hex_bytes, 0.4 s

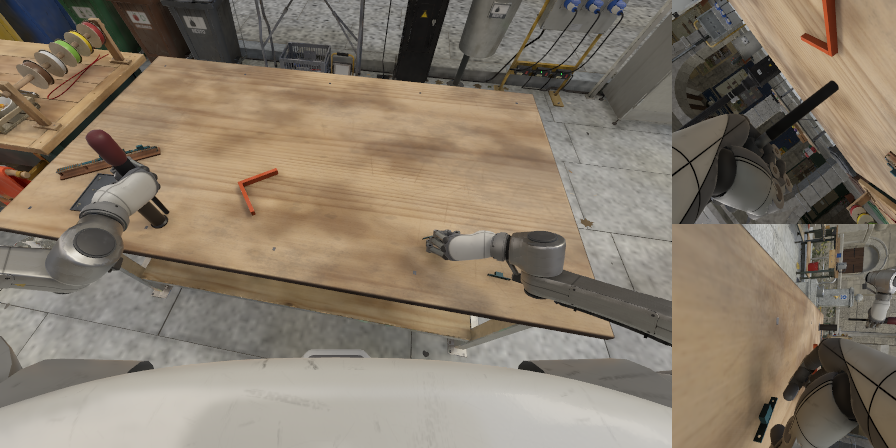R 283 651 358, -21 64 74, -96 0 -27, 16, tips 16 28 122, 17 73 123, 7 47 80, -11 43 71. L -453 425 398, -71 9 70, -71 -12 -70, 0, tips 24 -69 112, 22 -45 68, 6 -43 69, -11 -41 63. Base. Head 0 58. Camera 679, 0 85 53, 100 0 0

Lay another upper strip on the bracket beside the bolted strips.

8118228EA7D17FE7DCD6C800800800800800800800800800800800800800800800800800800FFF800800800800800800800800800800800800800800800800800
